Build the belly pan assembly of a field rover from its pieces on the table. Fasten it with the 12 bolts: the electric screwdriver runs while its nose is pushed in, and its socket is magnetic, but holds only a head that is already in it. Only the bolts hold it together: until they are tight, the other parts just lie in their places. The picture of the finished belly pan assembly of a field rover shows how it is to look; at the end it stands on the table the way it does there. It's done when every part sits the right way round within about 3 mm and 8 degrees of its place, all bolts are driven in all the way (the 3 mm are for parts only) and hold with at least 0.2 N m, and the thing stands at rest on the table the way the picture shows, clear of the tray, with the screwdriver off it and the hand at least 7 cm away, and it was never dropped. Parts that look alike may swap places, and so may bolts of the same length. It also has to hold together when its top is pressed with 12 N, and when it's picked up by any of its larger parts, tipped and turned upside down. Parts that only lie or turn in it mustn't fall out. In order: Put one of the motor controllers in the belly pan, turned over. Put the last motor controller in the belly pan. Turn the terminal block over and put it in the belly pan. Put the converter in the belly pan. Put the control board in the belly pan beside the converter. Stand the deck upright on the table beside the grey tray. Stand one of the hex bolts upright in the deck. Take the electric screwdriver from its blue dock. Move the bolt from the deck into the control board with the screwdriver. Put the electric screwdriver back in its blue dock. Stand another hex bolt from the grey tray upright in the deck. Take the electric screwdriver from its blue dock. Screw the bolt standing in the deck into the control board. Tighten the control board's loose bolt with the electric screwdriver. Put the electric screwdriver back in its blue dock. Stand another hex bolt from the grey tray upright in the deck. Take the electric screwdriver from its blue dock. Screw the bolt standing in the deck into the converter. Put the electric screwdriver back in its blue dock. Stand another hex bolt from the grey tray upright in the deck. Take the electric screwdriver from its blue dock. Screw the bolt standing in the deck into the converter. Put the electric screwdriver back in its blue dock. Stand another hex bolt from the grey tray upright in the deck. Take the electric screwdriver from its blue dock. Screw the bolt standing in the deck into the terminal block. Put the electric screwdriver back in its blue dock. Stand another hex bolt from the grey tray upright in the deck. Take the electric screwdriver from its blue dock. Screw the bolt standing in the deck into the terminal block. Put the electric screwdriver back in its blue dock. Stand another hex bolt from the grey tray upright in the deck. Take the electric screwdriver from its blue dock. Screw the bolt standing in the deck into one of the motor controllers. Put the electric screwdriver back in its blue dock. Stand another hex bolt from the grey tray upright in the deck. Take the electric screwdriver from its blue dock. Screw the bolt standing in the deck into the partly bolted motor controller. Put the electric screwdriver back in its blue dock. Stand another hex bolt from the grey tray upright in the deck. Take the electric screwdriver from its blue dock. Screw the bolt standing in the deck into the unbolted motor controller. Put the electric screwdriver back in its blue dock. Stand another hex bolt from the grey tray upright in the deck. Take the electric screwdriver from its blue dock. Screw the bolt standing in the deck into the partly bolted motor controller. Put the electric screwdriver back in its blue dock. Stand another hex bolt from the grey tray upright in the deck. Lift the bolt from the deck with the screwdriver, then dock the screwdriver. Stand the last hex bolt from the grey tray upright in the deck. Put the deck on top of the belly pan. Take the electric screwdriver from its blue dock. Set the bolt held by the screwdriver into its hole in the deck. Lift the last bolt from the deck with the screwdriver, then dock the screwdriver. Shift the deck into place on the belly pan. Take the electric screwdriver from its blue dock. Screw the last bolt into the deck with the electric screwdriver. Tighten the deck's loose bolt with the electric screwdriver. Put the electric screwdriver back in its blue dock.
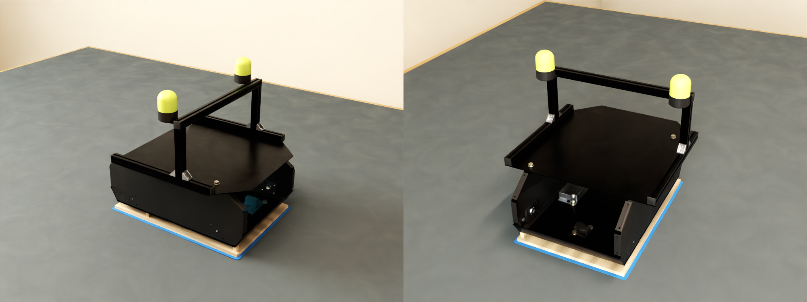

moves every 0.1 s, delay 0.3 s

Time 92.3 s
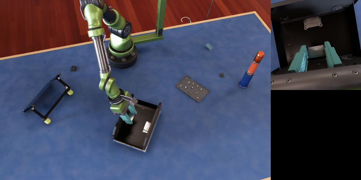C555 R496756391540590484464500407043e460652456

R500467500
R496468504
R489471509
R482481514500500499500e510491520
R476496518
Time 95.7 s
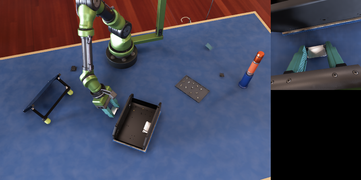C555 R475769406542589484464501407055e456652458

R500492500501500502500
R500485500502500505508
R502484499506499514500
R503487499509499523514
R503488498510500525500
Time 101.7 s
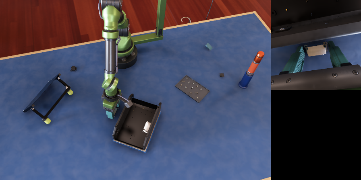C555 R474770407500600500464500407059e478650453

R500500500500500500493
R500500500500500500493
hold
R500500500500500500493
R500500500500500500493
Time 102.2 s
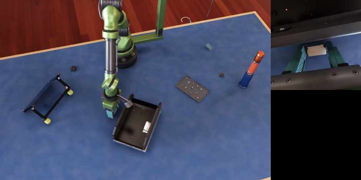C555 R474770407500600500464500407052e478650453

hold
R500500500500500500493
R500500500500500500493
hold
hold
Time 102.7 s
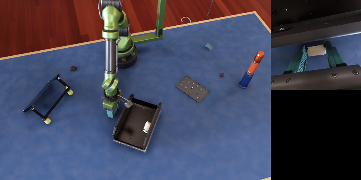C555 R474770407500600500464500407043e478650453

hold
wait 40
R500496500
R500489499
R502479498
R505467497
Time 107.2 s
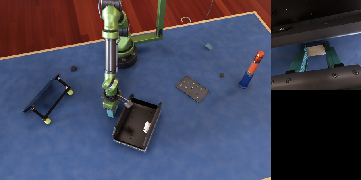C555 R474770407500600500464500407043e478650453

R508458495
R511455492
R515455489
R519458486
R523469482501499500500
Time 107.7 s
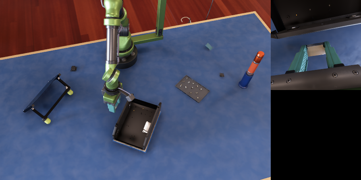C555 R476756406500600500464500407043e480645463

R525486479
R523501481
R516511487
R509511492
R504506497
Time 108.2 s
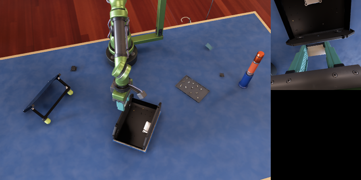C555 R488737396500600501465501406042e483644465

hold
R500500500
hold
hold
hold
hold
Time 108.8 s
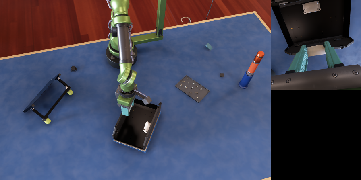C555 R492741393500600501465501406043e484646461

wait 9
R500502500
R500509500
R500517500
R500524500
R501529500
R501532499
R500531499499500500500e498510483
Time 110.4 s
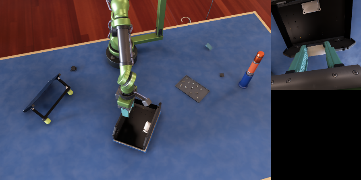C555 R492744393500600501465501406043e485647459

R499526499
R499518499
R500509500
hold
hold
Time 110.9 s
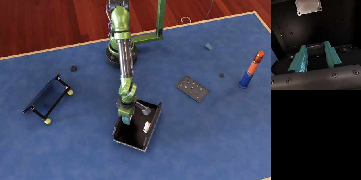C555 R492761393500600501465500406043e485652450

hold
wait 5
R500502500
R500504500
R499504501
R499504501
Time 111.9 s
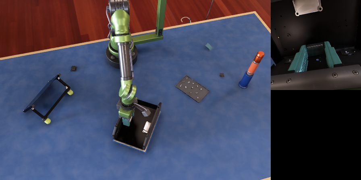C555 R492763393500600500465500406043e485653449

R500504500
R500503500
R500502500
R500502500
hold
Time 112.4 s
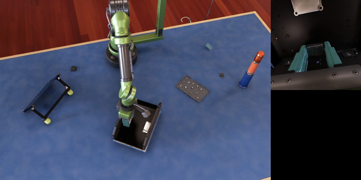C555 R492766393500600500465500406043e485654448

R500501500
hold
hold
hold
R500501500500500500515
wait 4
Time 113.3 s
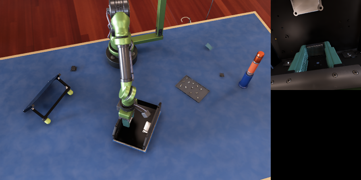C555 R492766393500600500465500406043e485654448

hold
R500495500
R500485501
R500477501
R501474501
R501479500
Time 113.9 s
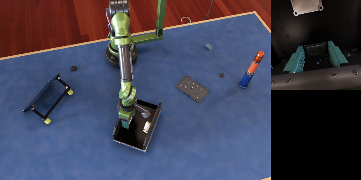C555 R492766393500600500465500406058e485654448

R500490500
hold
hold
hold
hold
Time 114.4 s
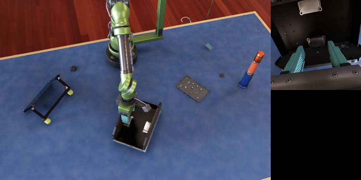C555 R492755393500600500465500406058e485650454

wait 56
R500498500
R500492499
R500484499
R500476499
R503471500501498500500
R509471501500496499500
R519474502499492497503
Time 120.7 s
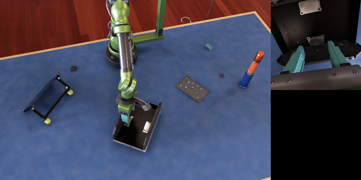C555 R492753393500600500465500406058e484649456

R531479501499487495500
R540483502499484494500
R544487504499482493500
R547491506499480492497
R549494509500480492500
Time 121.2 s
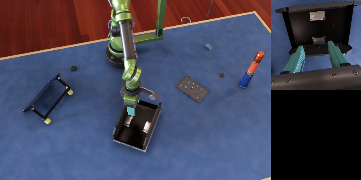C555 R500737393504600499477500403058e485646462

R549496511501480493493
R548499513502480493500
R547502514502481492504
R547504516502481492500e505507487
R546504518502481493500
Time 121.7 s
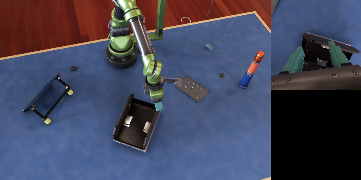C555 R526732397517598503514500401061e488646462

R544506519503481493500
R545507521504481493496
R544507523504482494500
R543507525504482495500
R542508527504482495506
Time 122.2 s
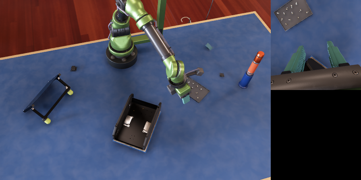C555 R549734405526595514546500411055e493650455

R540510528505483495500
R539512528505483495500
R538513529505483495500
R535514530505483496500
R533515531506483497497
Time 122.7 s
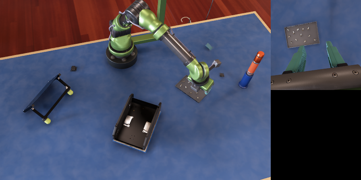C555 R575739421528590533576501435051e503659447

R533516530506484497507
R532517531506485497500
R530519532505485498500
R527521531505485498500
R524521531505486499500
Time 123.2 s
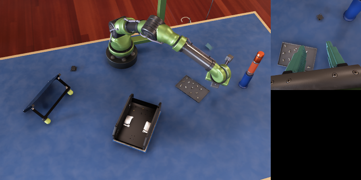C555 R595747437520584551593501463051e518673441

R519518527505488499500
R513513519503491499500
R508508510502495499503
R504504504
R501501501500500500496
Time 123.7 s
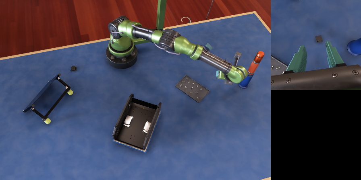C555 R608756453507578562599501488048e536691445

hold
hold
hold
hold
hold
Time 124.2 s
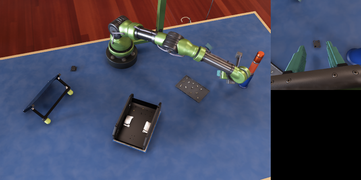C555 R611760457503577564600500495046e539695446

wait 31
R500500500499500500503
R501501501494500500500
R501502502488500501497
R501504502480500502500e498474513
R500505502472500502495
R500504503468499502500
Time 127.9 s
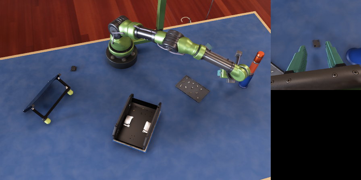C555 R611760457503581559600500494047e539694447

R500503502466499502500
R500503501465499502500
R500501501466500501496
R500499501466500501500e508492538
R500498502466500502500e510501532
